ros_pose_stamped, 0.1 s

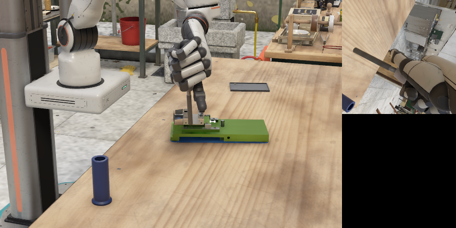R 555 -588 1023, -58 -70 -42, 80 -57 -17, 0, tips 93 135 112, 31 56 100, 7 53 85, -16 52 81, -41 61 92. Base. Camera 955 -1794 1415, -28 90 -34, 96 29 0
pose: {position: {x: 0.5549, y: -0.5880, z: 1.0233}, orientation: {x: 0.727, y: 0.424, z: -0.509, w: 0.183}}
gripper: {position: 0.0000}
thumb: {thumb_x: 0.0931, thumb_y: 0.1353, thumb_z: 0.1122}
index: {index_x: 0.0309, index_y: 0.0560, index_z: 0.1001}
middle: {middle_x: 0.0074, middle_y: 0.0527, middle_z: 0.0854}
ring: {ring_x: -0.0162, ring_y: 0.0518, ring_z: 0.0811}
little: {little_x: -0.0407, little_y: 0.0613, little_z: 0.0918}
base: {forward: 0.0000, left: 0.0000, turn_left: 0.000}

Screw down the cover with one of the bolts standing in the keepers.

pose: {position: {x: 0.5709, y: -0.5459, z: 1.0154}, orientation: {x: 0.725, y: 0.449, z: -0.494, w: 0.169}}
thumb: {thumb_x: 0.0918, thumb_y: 0.1354, thumb_z: 0.1130}
index: {index_x: 0.0309, index_y: 0.0564, index_z: 0.0966}
middle: {middle_x: 0.0069, middle_y: 0.0542, middle_z: 0.0825}
ring: {ring_x: -0.0171, ring_y: 0.0536, ring_z: 0.0798}
little: {little_x: -0.0408, little_y: 0.0620, little_z: 0.0915}
base: {forward: 0.0000, left: -0.0001, turn_left: 0.000}
